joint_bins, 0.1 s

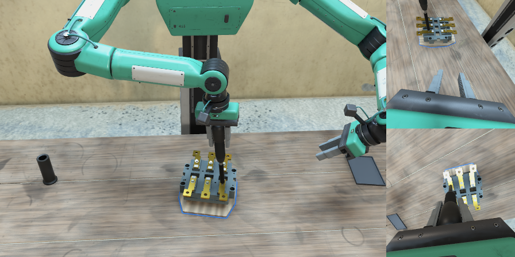R joints 74 19 -91 98 -106 80 -86, 531 17 245, 1 10 -99, -25 -96 -10, 35. L joints 45 51 -54 79 -72 92 -101, 545 315 210, -35 -60 -72, -87 49 1, 36. Torso joints 794. Camera 1298 -93 864, -80 4 -60, 5 100 0

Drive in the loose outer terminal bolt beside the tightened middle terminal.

129 123 127 124 129 132 129 1 128 128 128 128 128 128 128 83 128
